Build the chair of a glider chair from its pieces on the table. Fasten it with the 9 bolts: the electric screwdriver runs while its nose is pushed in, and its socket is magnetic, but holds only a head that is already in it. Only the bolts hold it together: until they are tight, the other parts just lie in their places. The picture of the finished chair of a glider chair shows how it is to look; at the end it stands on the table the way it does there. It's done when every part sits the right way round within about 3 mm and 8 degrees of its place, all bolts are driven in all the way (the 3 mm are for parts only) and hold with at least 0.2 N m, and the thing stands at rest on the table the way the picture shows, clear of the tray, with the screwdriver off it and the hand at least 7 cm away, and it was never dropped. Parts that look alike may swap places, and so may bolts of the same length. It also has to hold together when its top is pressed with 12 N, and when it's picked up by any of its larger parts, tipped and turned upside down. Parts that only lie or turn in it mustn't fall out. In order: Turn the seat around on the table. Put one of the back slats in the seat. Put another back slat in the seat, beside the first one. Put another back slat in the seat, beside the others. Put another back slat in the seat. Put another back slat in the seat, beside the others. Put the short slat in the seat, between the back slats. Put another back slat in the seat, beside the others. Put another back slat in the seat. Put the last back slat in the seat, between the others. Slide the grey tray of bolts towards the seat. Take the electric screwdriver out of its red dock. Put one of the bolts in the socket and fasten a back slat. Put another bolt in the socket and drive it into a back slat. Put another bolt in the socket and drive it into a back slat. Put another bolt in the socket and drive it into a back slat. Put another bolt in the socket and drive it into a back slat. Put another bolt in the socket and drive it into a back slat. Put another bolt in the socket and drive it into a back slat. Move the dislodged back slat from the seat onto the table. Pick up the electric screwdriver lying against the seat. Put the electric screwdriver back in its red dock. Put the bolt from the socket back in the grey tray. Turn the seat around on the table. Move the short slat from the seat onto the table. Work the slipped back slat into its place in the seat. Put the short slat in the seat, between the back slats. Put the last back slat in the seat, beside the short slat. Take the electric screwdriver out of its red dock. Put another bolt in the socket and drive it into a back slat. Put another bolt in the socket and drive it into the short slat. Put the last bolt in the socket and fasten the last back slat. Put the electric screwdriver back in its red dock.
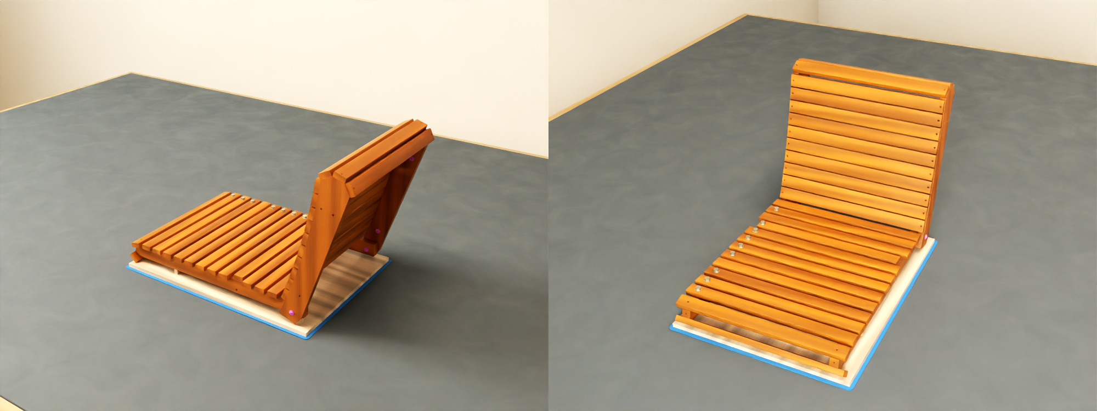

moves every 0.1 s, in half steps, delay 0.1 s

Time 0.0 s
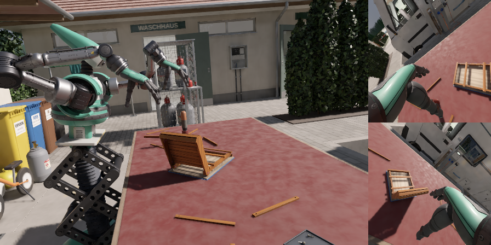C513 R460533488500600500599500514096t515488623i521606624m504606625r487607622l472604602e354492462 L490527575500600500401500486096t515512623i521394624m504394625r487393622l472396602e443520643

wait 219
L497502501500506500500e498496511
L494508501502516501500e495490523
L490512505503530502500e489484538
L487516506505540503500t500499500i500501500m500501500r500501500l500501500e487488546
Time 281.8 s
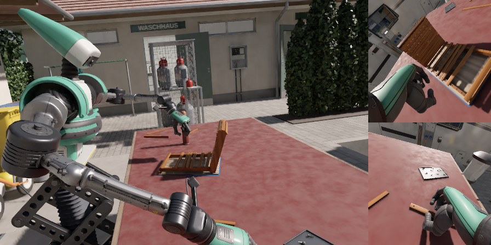C513 R522617379507593537599500483012t517528607i517566608m506544575r490541566l479539560e420536373 L493593566500600500416500554007t517469606i518437608m506456574r490460566l479461560e400538622

R498512499
R500512500
R501510503
R500508500
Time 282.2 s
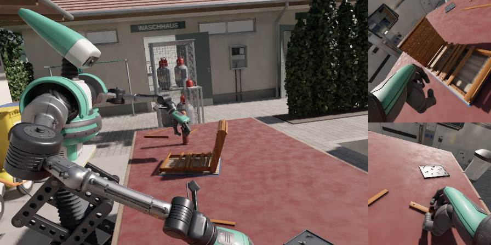C513 R522620379506592538599500484012t517528607i517566608m506544575r490541566l479539560e420538373 L493593565500600500416500554007t517469606i518437608m506456574r490460566l479461560e400538622

R500506500
R500506500
R501506498
R499506497
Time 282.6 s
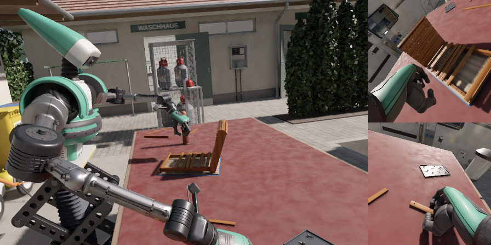C513 R522621379506592538599500484012t517528607i517566608m506544575r490541566l479539560e421539374 L493593566500600500416500554007t517469606i518437608m506456574r490460566l479461560e400538622

hold
R500502500
R500502500
R500504500
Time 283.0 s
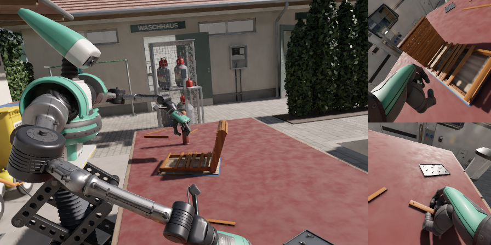C513 R522622378506592538599500484012t517528607i517566608m506544575r490541566l479539560e421539374 L493593566500600500416500554007t517469606i518437608m506456574r490460566l479461560e400538622

R499504502
R500500500
Rt500499500
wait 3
Rt499500500
hold
R499498502
Ri500499500
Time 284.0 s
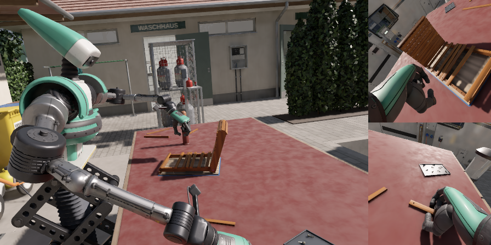C513 R522622378506592538599500484013t517527606i517566608m506544575r490541566l479539560e421540374 L493593566500600500416500554007t517469606i518437608m506456574r490460566l479461560e400538622

Rt501505500i501495500
R500498500
Ri501495500
Rt500502500i500495500
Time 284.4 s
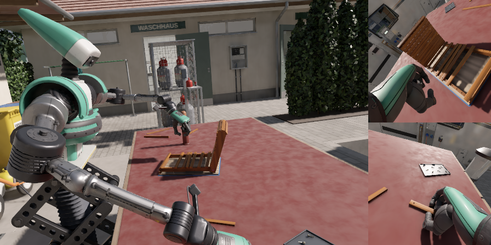C513 R522622379506593538599500484008t517530606i518563608m506544575r490541566l479539560e421539374 L493593566500600500416500554007t517469606i518437608m506456574r490460566l479461560e400538622

Ri500495500
Rt499502500i500495500
Rt500503500i501495500
Rt500499500i500499500
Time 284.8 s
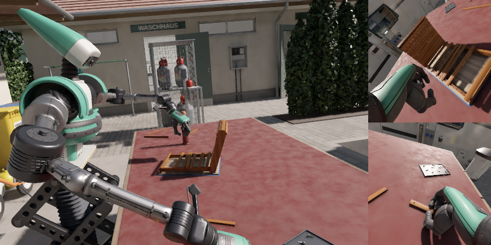C513 R522622379506592538599500484003t517533606i518557608m506544575r490541566l479539560e421539374 L493593566500600500416500554007t517469606i518437608m506456574r490460566l479461560e400538622

Rt501502498i501498498m500500498r500500499l500501499
Rt501503498i501497497m500500497r500500497l500500497
Rt500505498i500496498m500500497
Ri500495498m500500497r500500497l500500497
Rt500503499m500500497r500500497l500500497
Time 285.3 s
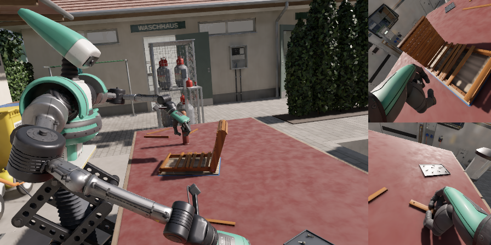C513 R522622379506593538599500484002t518533606i519557608m506544572r490541563l479539557e421539374 L493593566500600500416500554007t517469606i518437608m506456574r490460566l479461560e400538622

Rm500500497
Rm500500497r500500497l500501498
Rm500500497l500501498
Rm500500497r499501498
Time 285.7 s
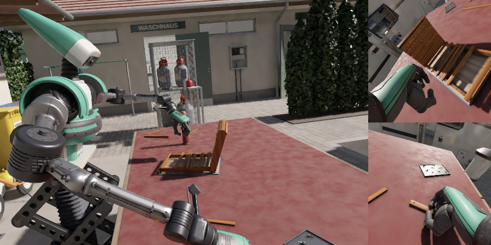C513 R522622379506593538599500484002t518533607i518557608m506544568r491541560l479540554e421539374 L493593566500600500416500554007t517469606i518437608m506456574r490460566l479461560e400538622

Rm500500497l500501499
Rm500501498r500501499
Rr500501499l500501499
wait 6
R498496499 L499498494
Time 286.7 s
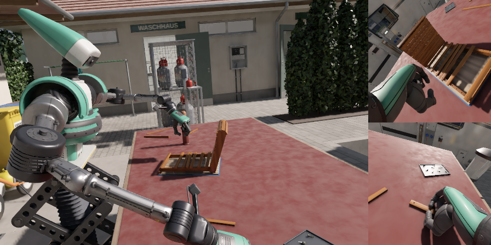C513 R522622379506593538599500484003t518533607i518557608m506545564r490542558l479541552e421539374 L493593566500600500416500554007t517469606i518437608m506456574r490460566l479461560e400538622

R498480499 L498494482499504494500
R498460503503500499500 L497486465498510489500
R497442515511502502500 L493482448495514485500
R494436534522502510500 L492476432496518481500
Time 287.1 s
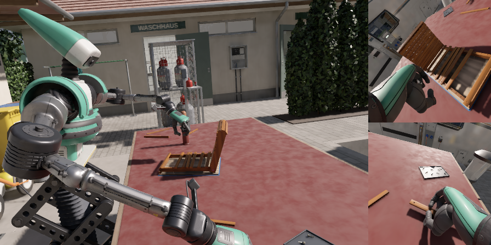C513 R521617379506592539599500484003t518533607i518557608m506545564r490542558l479541552e420537373 L492591561505600498418505558007t517469606i518437608m506456574r490460566l479461560e400538622

R489440557538500518500 L490474417494520477500
R484448576550500523500 L491470408493524474500t500504500i500497500
R481456588556498527500 L491468401491526473500
R480460592559496531500 L492466399493526471500
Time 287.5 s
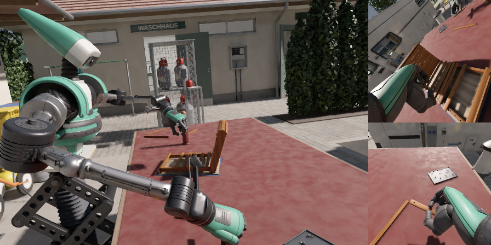C513 R519605392496579562598517485003t518533607i518557608m506545564r490542558l479541552e419534372 L491586544520598493430520569010t517471606i518435608m506456574r490460566l479461560e402540621

R481462595556494534500 L491468401491526470500
R483464596555492536500 L491468401491526470500
R481462598552490537500 L491468401491526470500e535524480
R480464599552488537500 L491466401493524471500
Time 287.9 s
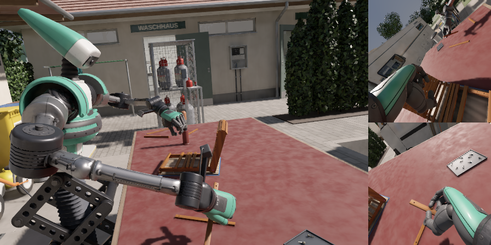C513 R514596412478547585591542501003t518533607i518557608m506545564r490542558l479541552e422537374 L490579523537591482449536578013t517473606i518434608m506456574r490460566l479461560e407545618

R478464600550486537500 L490466402493524471500
R478468603547482538500e534534525 L490468402493526471500
R481466602544480538500 L493468402491526470500
R483466603541476539500 L494468403493526471500
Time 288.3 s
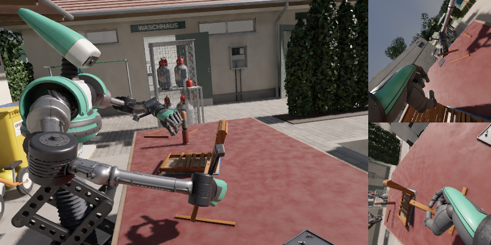C513 R509588432461509592576559526003t518533607i518557608m506545564r490542558l479541552e427544377 L489572503550581470472548583013t517473606i518434608m506456574r490460566l479461560e415551612

R480466604540474538500e535562545 L491470404491526473500
R478466603536472536500e532572554 L491470404493524471500
R479468598533470534500e529576562 L490472410491522473500
R481466591531470530500e530568567 L493476416492522476500
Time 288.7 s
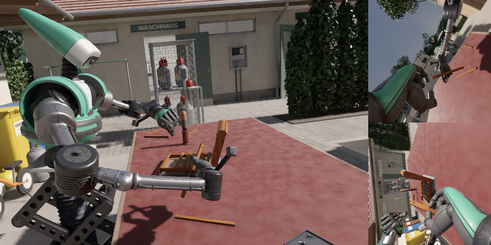C513 R504579455446470579549565558003t518533607i518557608m506545564r490542558l479541552e436558389 L487565481559567455499556583013t517473606i518434608m506456574r490460566l479461560e428558599

R484472583526472526500 L498482427494518480500
R486474572519476522500 L503486437495516482500
R489476560515478517500 L506494447497512486500
R490480548513482513500 L513500458497508491500
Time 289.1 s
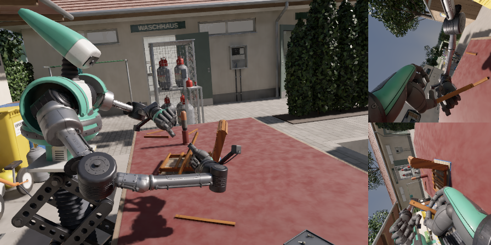C513 R501573469440450563527562574003t518533607i518557608m506545564r490542558l479541552e442566400 L488562467561558447515558580013t517473606i518434608m506456574r490460566l479461560e435558591

R492486538511486509500 L514508471
R493490529507490507500 L514510483
R496494517t500504498 L507508493
hold
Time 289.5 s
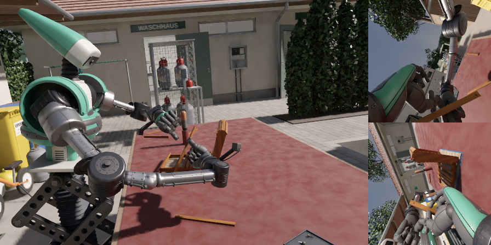C513 R500570475439444555518559579003t518533607i518557608m506545564r490542558l479541552e444568404 L490563463562556445518558579013t517473606i518434608m506456574r490460566l479461560e437559588

R500500500500500500500
hold
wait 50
Ri501496498
hold
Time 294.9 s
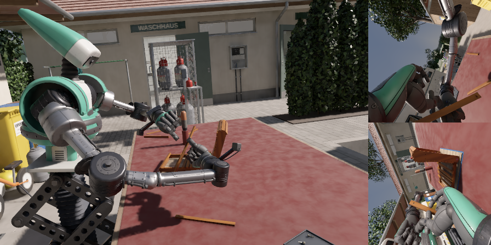C513 R500570475439444555518558579003t518533607i518557608m506545564r490542558l479541552e445568405 L490563463562556445518558579013t517473606i518434608m506456574r490460566l479461560e438559587

hold
hold
R493508503492498497500 L501500513501498503500
R485520509483496493500 L502500530503494507500
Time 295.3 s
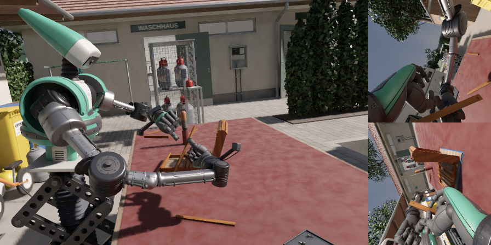C513 R500570475439444555518558579002t518533607i519557608m506545564r490542558l479541552e445568405 L490563463562556445518558579013t517473606i518434608m506456574r490460566l479461560e438559587

R472534513473492487500 L502502552503488514500
R464546515464490481500 L501504568504482519500
R459556516457490474500 L502506585506478523500
R456564516451492468500 L501506597509476527500
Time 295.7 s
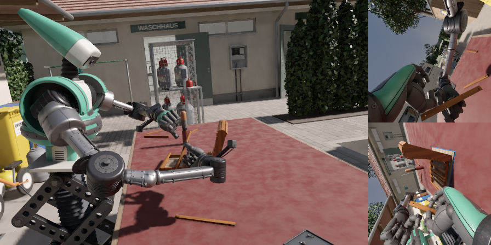C513 R495577477432458560519569569002t518533607i519557608m506545564r490542558l479541552e444566402 L491564472560563451507558581013t517473606i518434608m506456574r490460566l479461560e433559593

R455564514451492461500 L501506604507474529500
R458562509452494457500 L500506605506474530500
R463558505455494452500 L502506606508474532500
R467552502459496449500 L504506608508474532500
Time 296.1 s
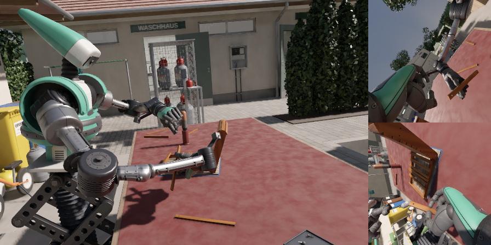C513 R486592480423497564535582546002t517534607i519557608m506545564r490542558l479541552e441562395 L491566493555576464482553583013t517473606i518434608m506456574r490460566l479461560e424555605

R473544501463496447500 L504506608508472532500
R477538499465498444500 L504508608508472532500e453450543
R482530498469500441500 L504508608508474532500
R487524498472500441500 L504508608508474532500
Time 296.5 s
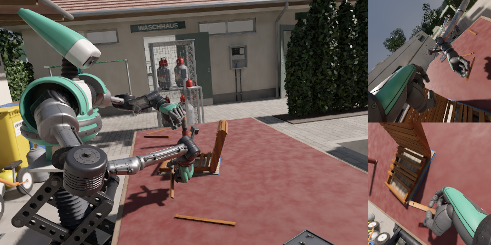C513 R481603480429541557563573526002t517534607i519557608m506545564r490542558l479541552e437556388 L491568515542588477456542579013t517473606i518434608m506456574r490460566l479461560e414546615

R488518500476500441500 L504508608509474530500
R491510499480498439500 L505508609509474530500
R494504498482498440500 L506508604509474530500
R496498499485500442500 L506508597507476529500
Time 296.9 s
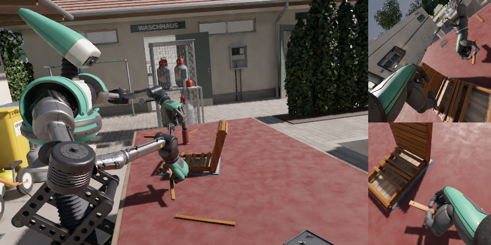C513 R479608480453575547588546516002t517534607i519557608m506545564r490542558l479541552e432552383 L491570537526596488435526571013t517473606i518434608m506456574r490460566l479461560e405539620

R494498501491500448500 L505506587508478524500
R494504501494500455500 L506506578507480522500
R497520501494498465500 L505504565507484519500
R497532501496500476500 L504504555503486517500
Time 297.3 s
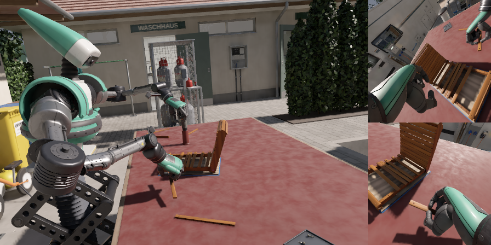C513 R480609479483590540598513514002t517534607i519557608m506545564r490542558l479541552e427551380 L492572555510599496421511561013t517473606i518434608m506456574r490460566l479461560e401535622

R499536502499500487500 L503504543504490512500
R500532500 L501504534503492509500
R500520500 L501502520
L500500507501498503500
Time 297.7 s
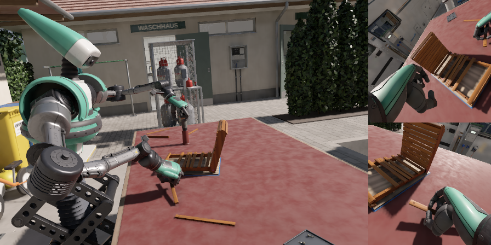C513 R480615480493592539599502514002t517534607i519557608m506545564r490542558l479541552e425554380 L492573565501600499416501555013t517473606i518434608m506456574r490460566l479461560e400534622

R500500500
L500498500
hold
hold
hold
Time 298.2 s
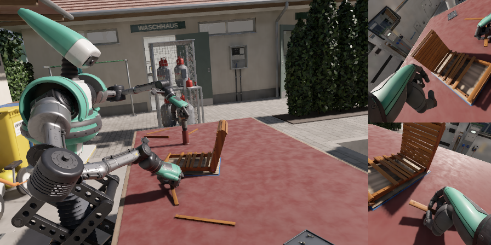C513 R480616480493592539599502514002t517534607i519557608m506545564r490542558l479541552e425555380 L492573566500600499416500554013t517473606i518434608m506456574r490460566l479461560e400534622

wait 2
R500502500
R499512497
R499520497
R499522497
R500518500
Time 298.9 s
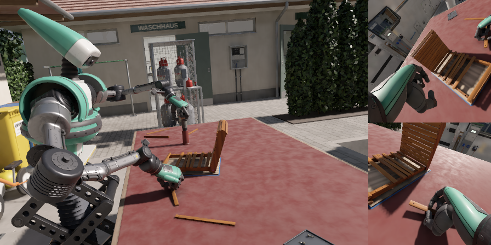C513 R480619479493592538599502514002t517534607i519557608m506545564r490542558l479541552e425555381 L492573566500600499416500554013t517473606i518434608m506456574r490460566l479461560e400534622

R500512500
R500508500
hold
R500504500t501505497i501496498
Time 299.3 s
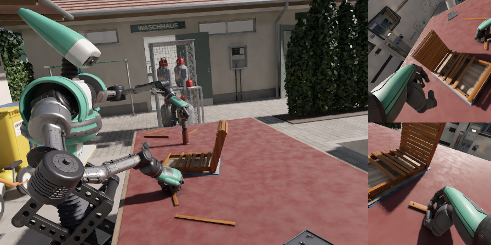C513 R480621479493592539599502514002t517534606i519556608m506545564r490542558l479541552e424557381 L492573566500600499416500554013t517473606i518434608m506456574r490460566l479461560e400534622

hold
hold
hold
Rt500504498
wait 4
Rt500503499i500497499
Rt500501500i500499500
Rt500499500i500501500
Rt500498500i500502500
Rt500497500i500503500
Rt500497500i500503500
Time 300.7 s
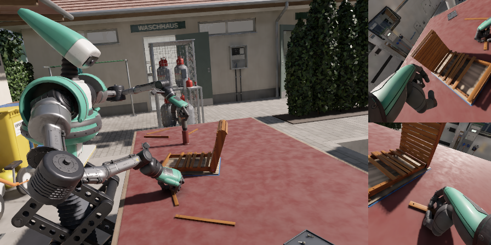C513 R480622479493592539599502514003t518533606i519557608m506545564r490542558l479541552e424557381 L492573566500600499416500554013t517473606i518434608m506456574r490460566l479461560e400534622

Rt500494500i499508500m500499502r500500502l500499502
Rt500496500i499508500m500499505r500500503
Ri498506500m500499507r500500504l500498505
Rm500500506r500500504l500499504
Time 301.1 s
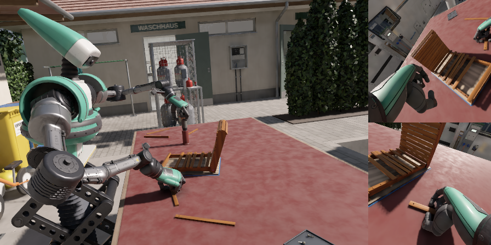C513 R480622479493592538599502514012t518527606i519564608m506544566r490542559l479540553e424557381 L492573566500600499416500554013t517473606i518434608m506456574r490460566l479461560e400534622

Rt499500500m500500505r500500502l500500503
Rr500500502l500500502
Rr500498503l500500502
hold
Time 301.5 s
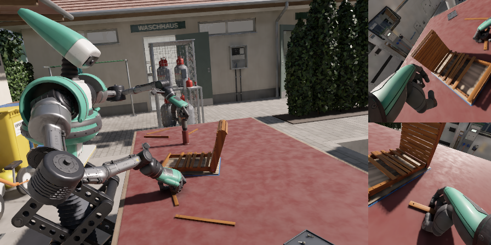C513 R480622479493592539599502514013t517527606i517567608m506544573r490542563l478539557e424557381 L492573566500600499416500554013t517473606i518434608m506456574r490460566l479461560e400534622

hold
Rr500500501
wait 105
R498498499 L499502497500498500500
R498488499 L498506484498496499500
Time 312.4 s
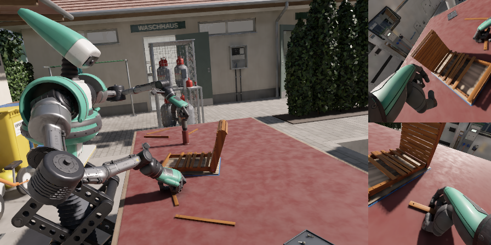C513 R480622479493592538599502514013t517527606i517567608m506544574r490540566l478539559e424557381 L492573566500600499416500554013t517473606i518434608m506456574r490460566l479461560e400534622

R500478500 L498512467497492501500
R501464498 L495518449494490501500
R503458492 L492524435492486502500
R504456476 L491530422490482501500e527516489
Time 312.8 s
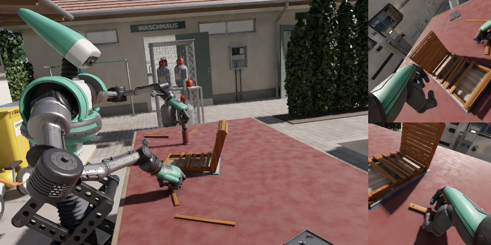C513 R480617479493592539599502514013t517527606i517567608m506544574r490540566l478539559e424555381 L492576559499600496413501549013t517473606i518434608m506456574r490460566l479461560e402536621

R506462458 L490534412490480501500
R509474439 L490534405490478501500
R509486427 L487538403489478502500
R510494423 L485536402489478502500
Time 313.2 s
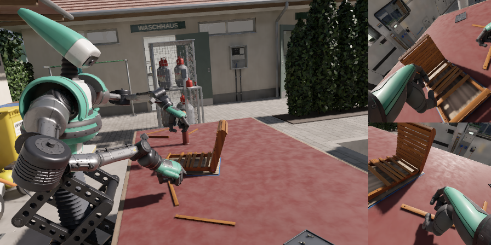C513 R481610470493592538599502514013t517527606i517567608m506544574r490540566l478539559e422546376 L490583541499599489407503536013t517473606i518434608m506456574r490460566l479461560e409541618

R511494421 L485538402489478502500
R511496421 L488536401487478501500e552550453
R511496421 L490538402487476501500
R509498420501502498500 L491538404489476502500
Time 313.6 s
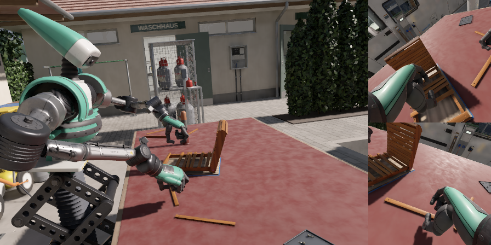C513 R483609454493592538599502514013t517527606i517567608m506544574r490540566l478539559e415531371 L487590521500598481402504521013t517473606i518434608m506456574r490460566l479461560e419551610

R509496420 L490538402489478502500
R507498423502500501500 L490538402489478502500
R510498426 L489538404487478501500e534550422
R510498430e487462501 L488538406489478502500
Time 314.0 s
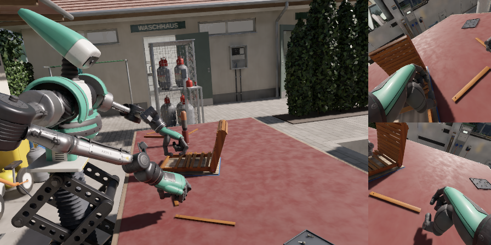C513 R485609439493592539599502513013t517527606i517567608m506544574r490540566l478539559e410520370 L485598501502596474400503505013t517473606i518434608m506456574r490460566l479461560e427562597

R508496436 L489536407490478501500
R506496444 L489536411490480501500
R505498446 L489536419490482501500
R506498451 L490536431492484502500
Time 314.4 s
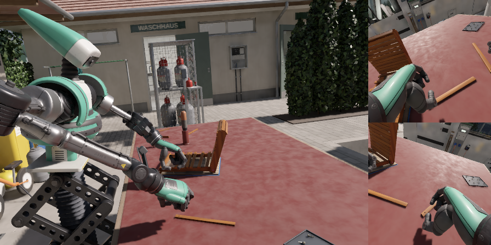C513 R487608426493592539599502513013t517527606i517567608m506544574r490540566l478539559e409512370 L483605482505594467400502490013t517473606i518434608m506456574r490460566l479461560e432571580

R506496458 L492536442494486501500
R505498467 L494536458496490499500e497516460
R504500472 L496538473
R503500478 L499534490498498499500
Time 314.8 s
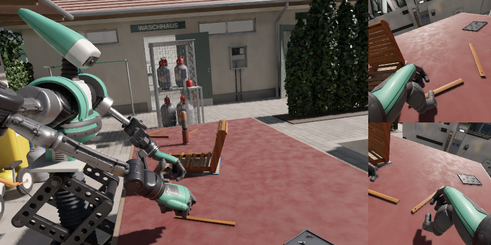C513 R488608418493592539599502513013t517527606i517567608m506544574r490540566l478539559e406512370 L482613472507593464402501482013t517473606i518434608m506456574r490460566l479461560e432577568

R501498484 L499526497
R501498491 L500512500
L500504500
hold
